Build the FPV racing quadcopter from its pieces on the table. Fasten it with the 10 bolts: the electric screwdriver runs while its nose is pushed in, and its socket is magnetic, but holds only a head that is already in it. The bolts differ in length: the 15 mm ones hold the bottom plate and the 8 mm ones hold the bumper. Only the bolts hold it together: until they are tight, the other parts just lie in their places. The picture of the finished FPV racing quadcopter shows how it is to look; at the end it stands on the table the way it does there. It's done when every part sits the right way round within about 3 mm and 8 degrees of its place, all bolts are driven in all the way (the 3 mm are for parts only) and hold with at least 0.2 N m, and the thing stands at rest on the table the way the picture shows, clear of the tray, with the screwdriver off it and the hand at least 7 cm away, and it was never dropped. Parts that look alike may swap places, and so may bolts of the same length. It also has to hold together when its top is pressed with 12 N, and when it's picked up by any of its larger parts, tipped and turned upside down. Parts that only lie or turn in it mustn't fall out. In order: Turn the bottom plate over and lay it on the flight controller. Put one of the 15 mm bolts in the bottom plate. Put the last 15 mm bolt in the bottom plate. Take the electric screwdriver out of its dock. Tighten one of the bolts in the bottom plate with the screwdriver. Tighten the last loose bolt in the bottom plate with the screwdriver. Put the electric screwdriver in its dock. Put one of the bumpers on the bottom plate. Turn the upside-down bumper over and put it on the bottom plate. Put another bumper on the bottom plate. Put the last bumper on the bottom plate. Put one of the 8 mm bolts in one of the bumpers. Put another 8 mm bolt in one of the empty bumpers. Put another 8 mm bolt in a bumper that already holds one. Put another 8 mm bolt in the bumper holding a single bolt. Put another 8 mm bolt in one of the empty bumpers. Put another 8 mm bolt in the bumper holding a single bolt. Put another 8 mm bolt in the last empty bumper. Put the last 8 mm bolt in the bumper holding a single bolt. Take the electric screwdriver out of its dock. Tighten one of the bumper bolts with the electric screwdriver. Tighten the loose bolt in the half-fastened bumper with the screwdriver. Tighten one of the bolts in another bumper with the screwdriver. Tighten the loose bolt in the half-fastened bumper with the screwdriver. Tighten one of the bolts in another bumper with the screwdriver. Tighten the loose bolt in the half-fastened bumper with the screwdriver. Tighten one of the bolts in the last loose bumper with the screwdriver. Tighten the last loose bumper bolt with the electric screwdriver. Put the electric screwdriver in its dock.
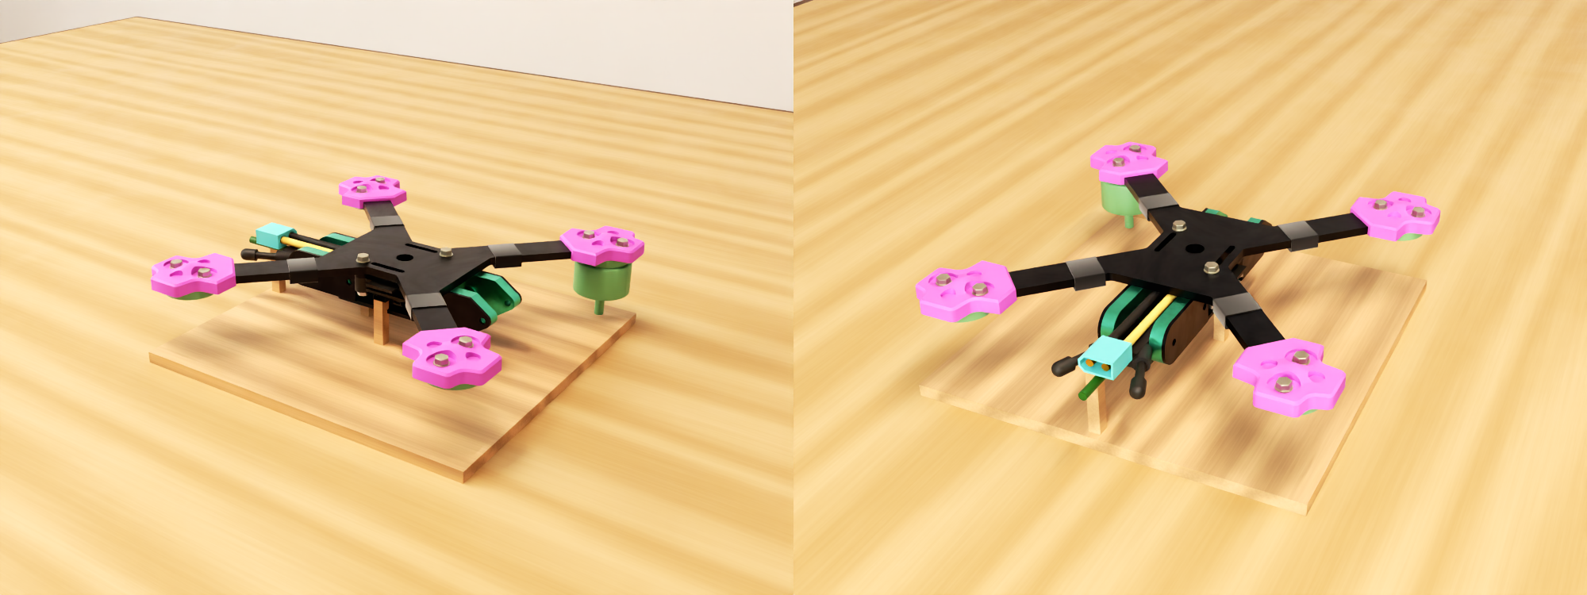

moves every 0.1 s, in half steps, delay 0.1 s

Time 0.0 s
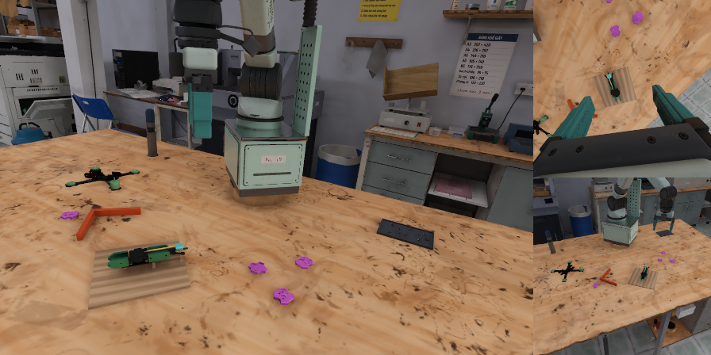C522 R471533385500600500529500404094e486441458

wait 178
R493502505500496500500
R485506515500490500500
R473514528500482500500
R461520540500474500500
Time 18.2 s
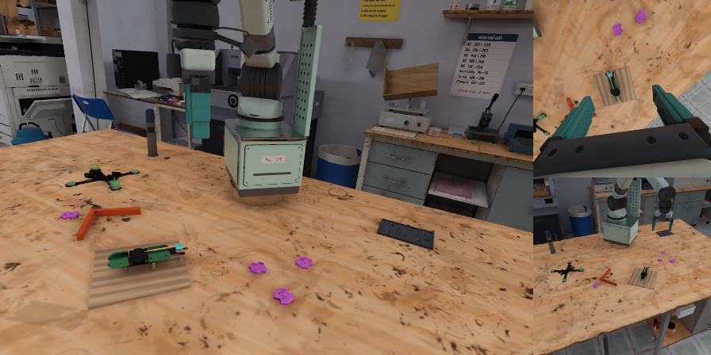C522 R468535388500600500535500406094e484441460

R451526551500468500500
R443532560500464500500
R441534563500462500500
R440534565500460500500
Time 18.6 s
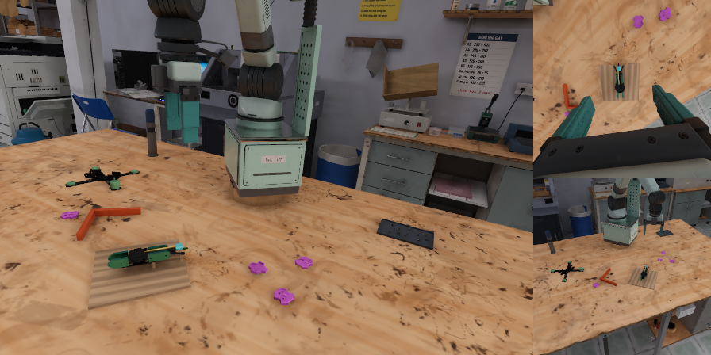C522 R459540397500600499554499416094e481439464

R440534565500460500500
R443532562500462500500
R443532562500462500500
R441534561500462502466
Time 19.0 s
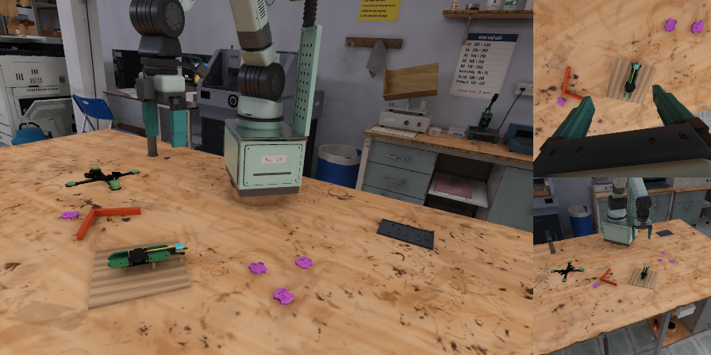C522 R445548412501600499578499437094e473438470

R441532561500460502500
R439530563502460500500
R439530563502462500500
R439532561500462500500
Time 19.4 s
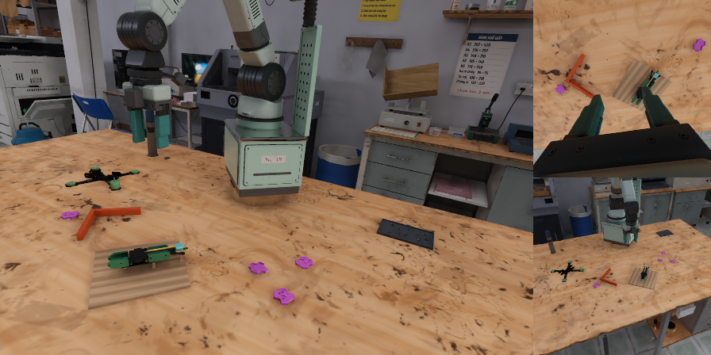C522 R433554425501600500592499461060e466439473

R439532561500460500500
R443532560500460502500
R441534563500460502500
R441534563500462500500
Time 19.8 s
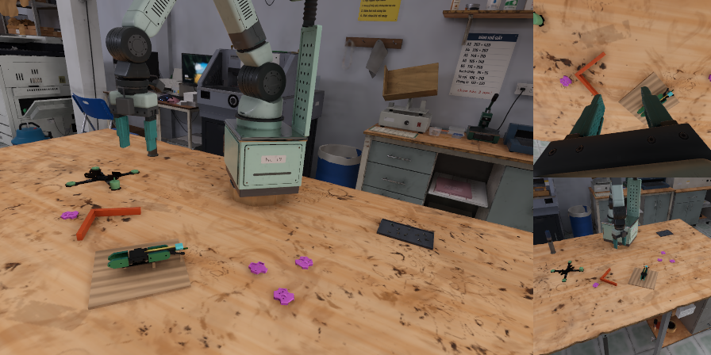C522 R422560436500600500599500485060e459440476

R441532561500462500500
R441532561500462500500
R441530561500462500500
R439530563500462502500
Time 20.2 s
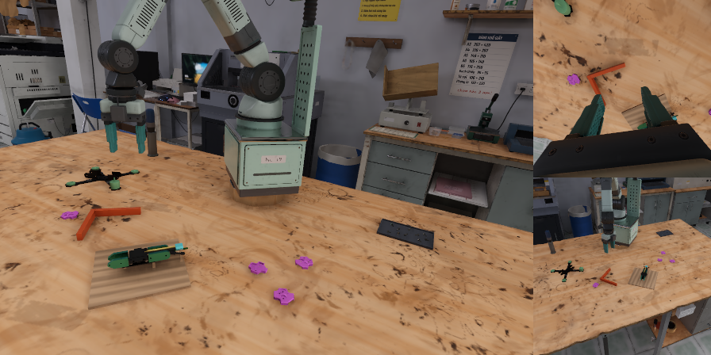C522 R410567449501600500599499512060e449444482

R439530563500460502500
R440530565500460500500
R441530563500462500500
R442530559500462500500
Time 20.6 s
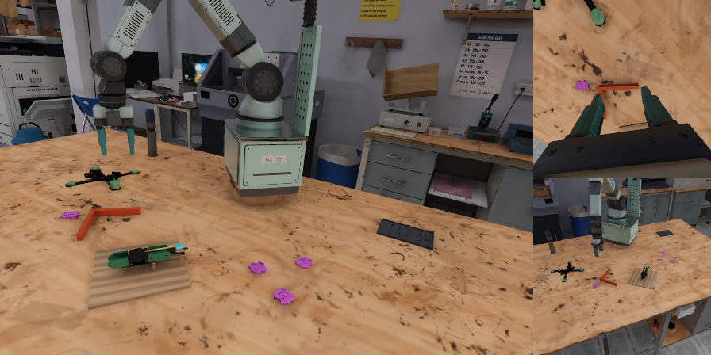C522 R397573462501600500592499540060e439449490

R443532560500462502500
R443534560500460502500
R443536560500462500500
R439538561500462500500
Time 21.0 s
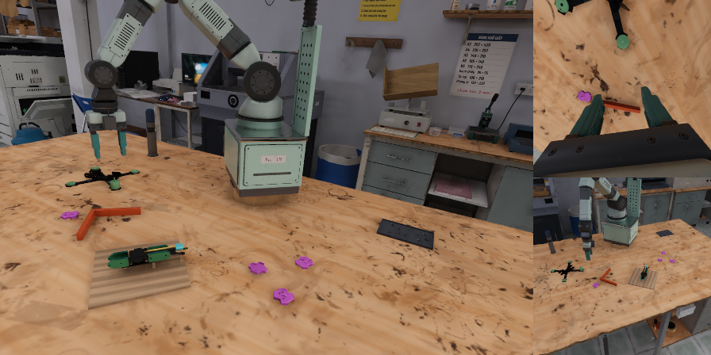C522 R385580475501600500577499564060e430456500

R439536561500462500500
R443534560500460500500
R443534562500460502500
R443534560500462502500
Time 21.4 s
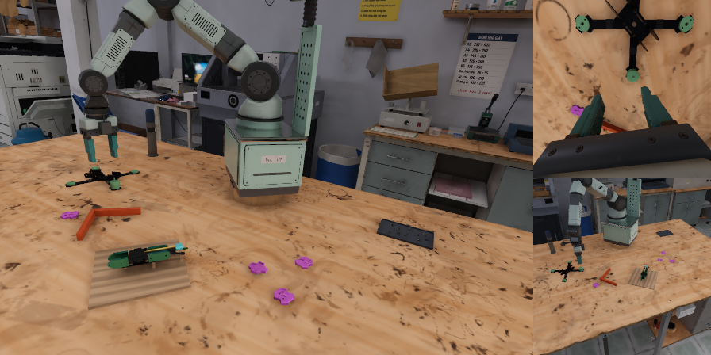C522 R373587487501600500557499582060e421466510

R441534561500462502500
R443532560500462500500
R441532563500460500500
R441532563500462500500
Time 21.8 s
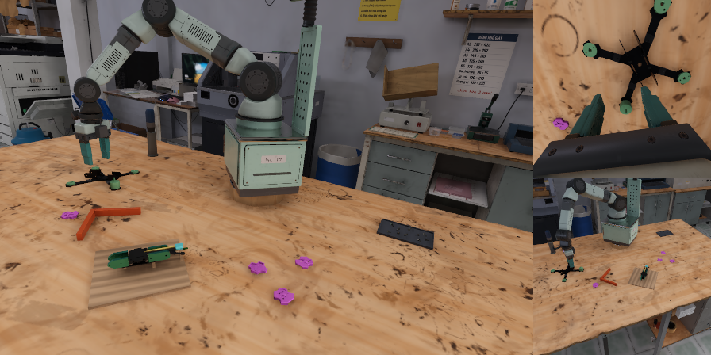C522 R361594500501600501532499595060e416477521

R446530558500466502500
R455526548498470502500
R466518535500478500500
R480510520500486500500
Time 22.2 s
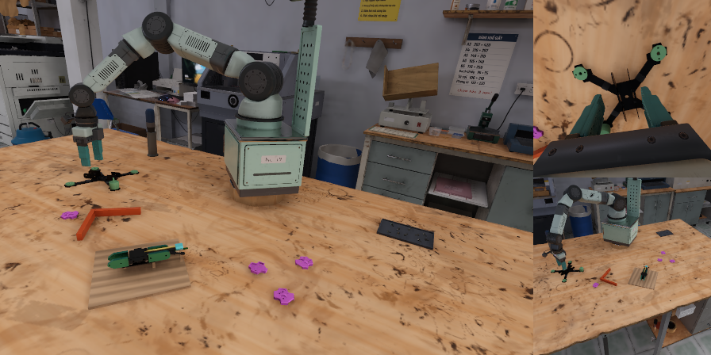C522 R350601512501600500507500600060e412492530

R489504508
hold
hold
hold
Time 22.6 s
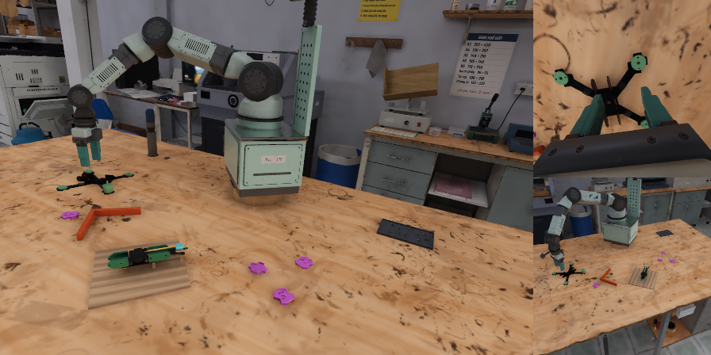C522 R348601513501600500504500600060e411493530

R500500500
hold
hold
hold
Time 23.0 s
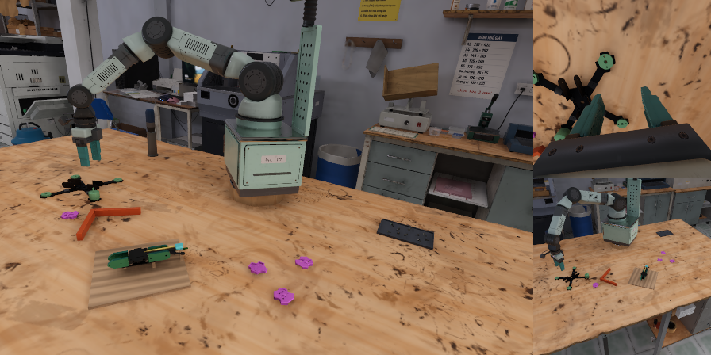C522 R348601513501600500504499600060e411493530

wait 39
R500500498
R498500490
R495500476
R492500459
R489500445500498500500
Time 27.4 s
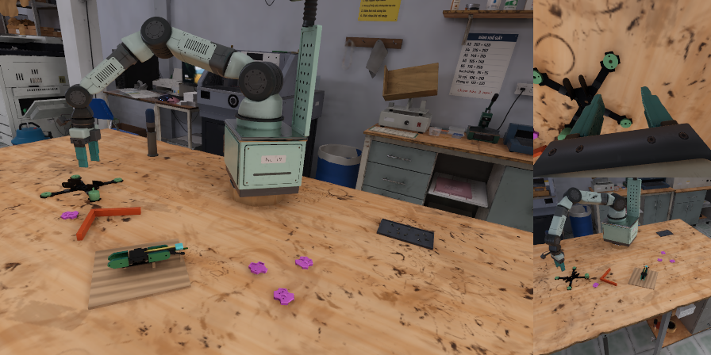C522 R347601508501600500504499600060e410494527

R487498433
R485498425
R486500429
R489502443
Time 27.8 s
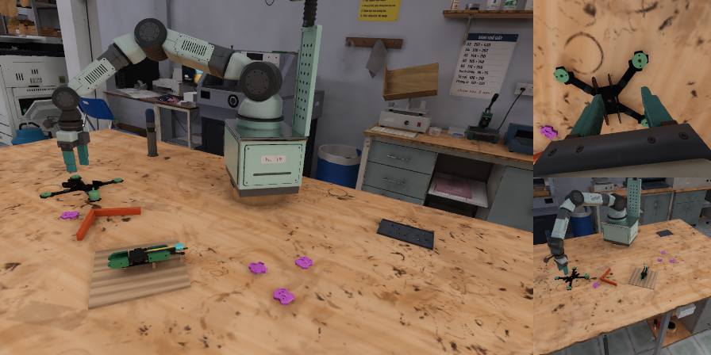C522 R345601494501600501504499600060e408496518

R492500461
R496500478
hold
hold
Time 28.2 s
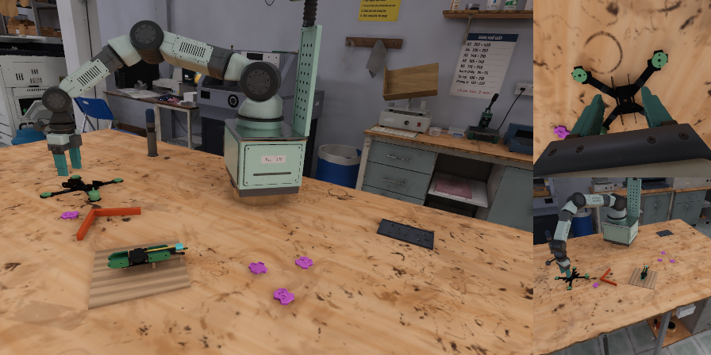C522 R343601489501600501504499600060e407498515

hold
R500500500
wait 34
R500502500500498500484
R500506500
R500514500
R500524500
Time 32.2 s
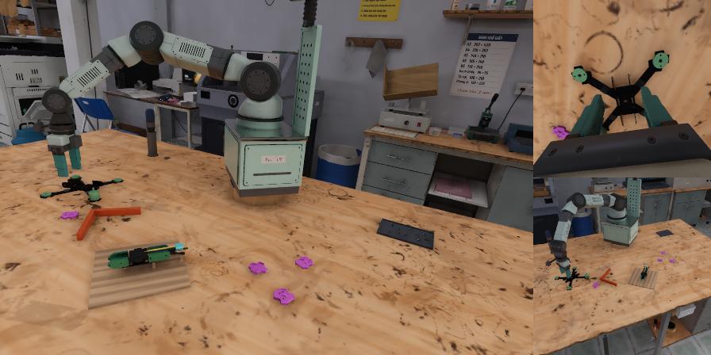C522 R343602489501600500503499600053e407498515

R500534500
R500536500
R498534500
R498528500
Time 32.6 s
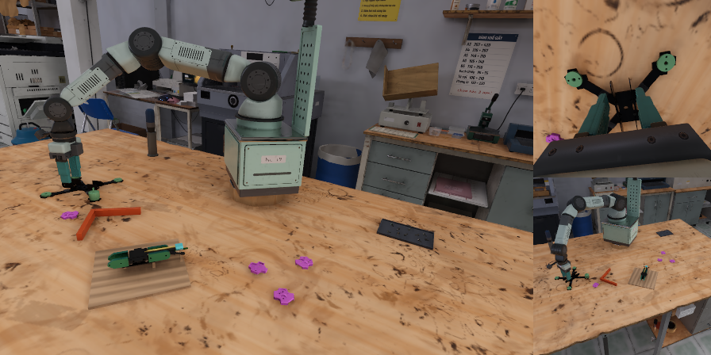C522 R343608489501600500503499600044e406503514

R500522500
R500516500
R500510500
hold
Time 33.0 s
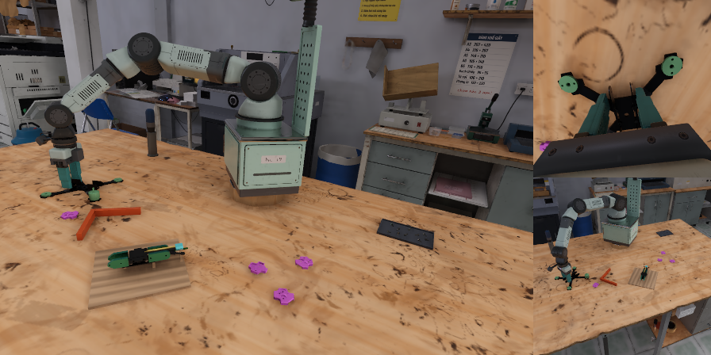C522 R343613489501600501503499600044e405507513

R500500500500500500460
R500500500500500500460
R500500500500500500460
hold
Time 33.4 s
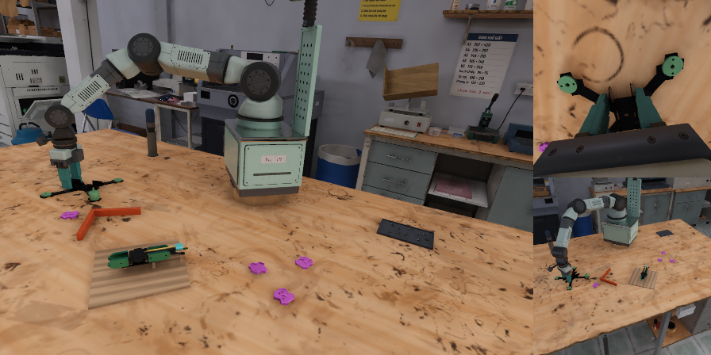C522 R343613489501600501503499600032e405507513

R502500500500500500468
hold
hold
hold
R500500500
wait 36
R500498500
R500494500
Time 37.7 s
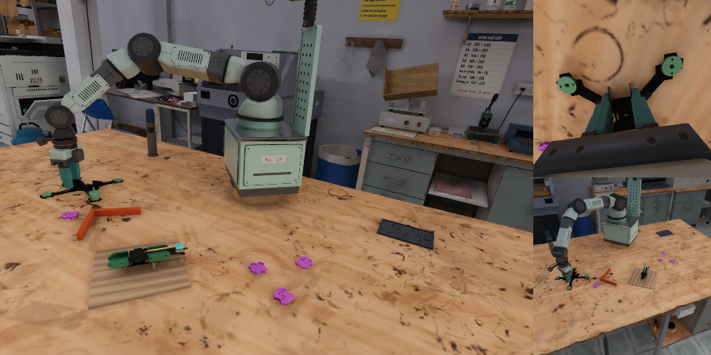C522 R343613489501600501503499600032e405507513

R500484498
R499468496500502502500
R502452489503502505500
R505436476506500509500
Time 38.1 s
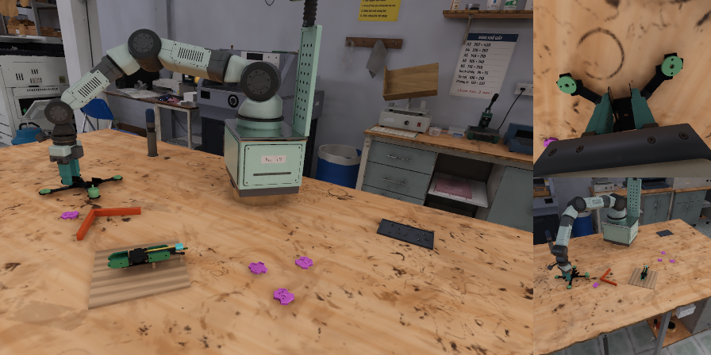C522 R343607488498600502504499600032e406501513

R511426463509500513500
R514420450511500516500
R519422441514502520500
R521422433515502524500
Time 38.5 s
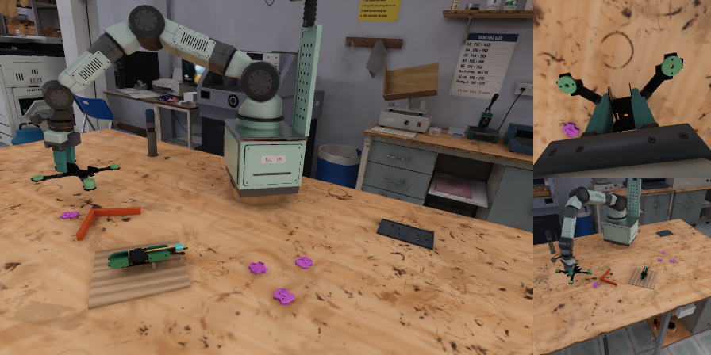C522 R346592479487599509505491600032e411484504

R523424430516502527500
R525430434516502529500
R531430429517502531500
R532434428515502532500
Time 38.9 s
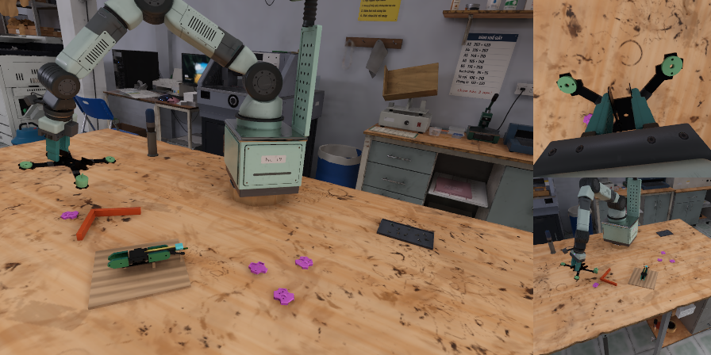C522 R351577464466592520509482598032e423468485

R532442428515502532500
R536448425513502534500
R540454427513502536500
R543462430511502536500
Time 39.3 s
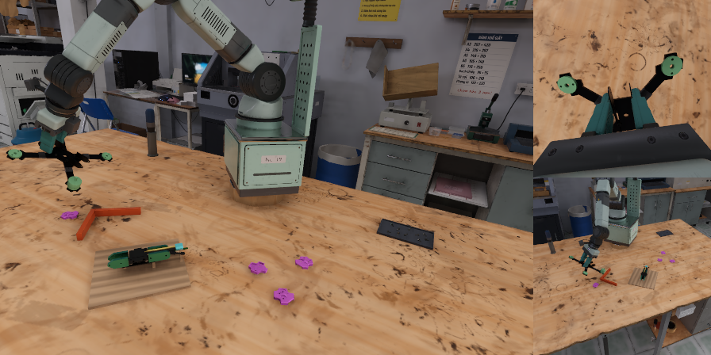C522 R358567452448581528514476596032e433462471

R546470434511502536500
R552476432509502537500
R553480438507504537500
R555486440507504537500
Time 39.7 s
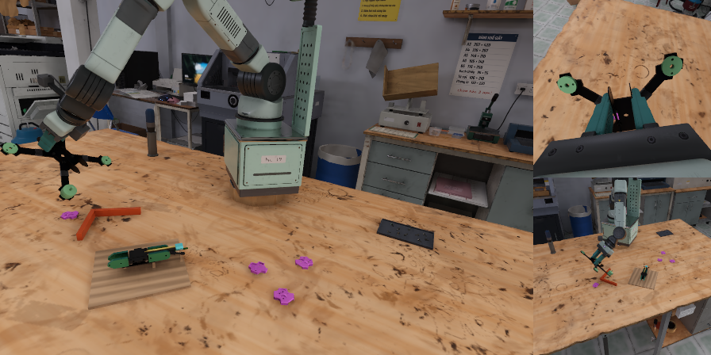C522 R369560436428560534523475594032e450462450

R557492440506502538500
R558498443505502536500
R560504445504502538500
R561514449502502538500
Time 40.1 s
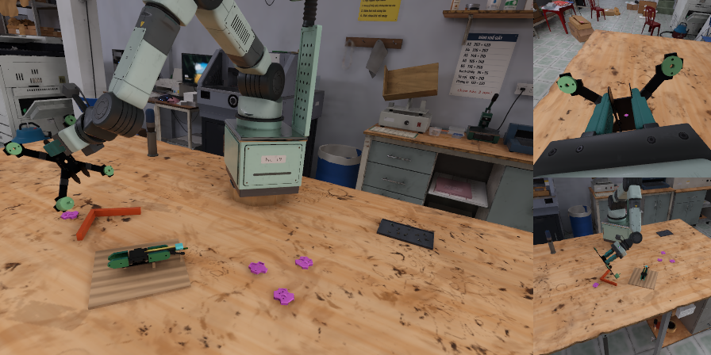C522 R381559424415538537531479593032e461470436

R562522453502502538500
R564528452501502536500
R567536456499502537500
R568544462497502537500
